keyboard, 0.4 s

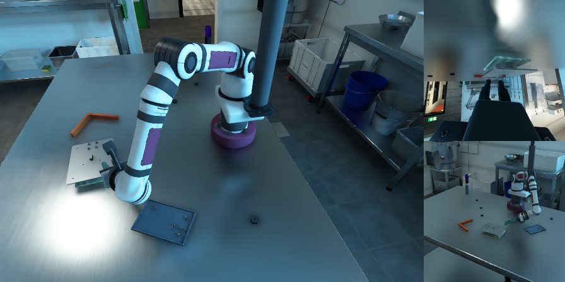R -302 518 456, -57 45 69, -80 -12 -58, 16. Camera 588, 0 68 73, 100 0 0

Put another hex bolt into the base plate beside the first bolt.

> d27 f2 s17 k13 e10 l2
